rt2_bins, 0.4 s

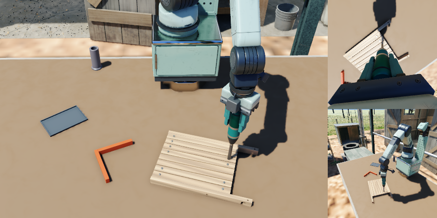R 467 122 185, 0 0 -100, 65 76 0, 37. Camera 1209 -91 915, -74 0 -67, 1 100 0

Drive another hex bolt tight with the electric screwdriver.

0 125 137 133 115 123 128 255
